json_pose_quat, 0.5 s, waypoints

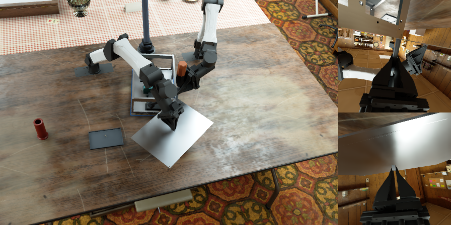R 609 -43 897, 61 40 -69, -56 83 -2, 7. L 443 29 926, 32 -91 -26, 95 33 1, 10. Camera 1401 -410 2071, -58 25 -78, 29 95 9
{"right": {"position": [0.609, -0.043, 0.897], "rotation": [0.382, -0.273, 0.877, 0.107], "gripper": 0.007}, "left": {"position": [0.443, 0.029, 0.926], "rotation": [0.498, 0.463, 0.644, -0.350], "gripper": 0.010}}

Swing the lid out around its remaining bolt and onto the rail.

{"right": {"gripper": 0.000}, "left": {"position": [0.442, 0.029, 0.927], "rotation": [0.547, 0.351, 0.712, -0.267], "gripper": 0.000}}
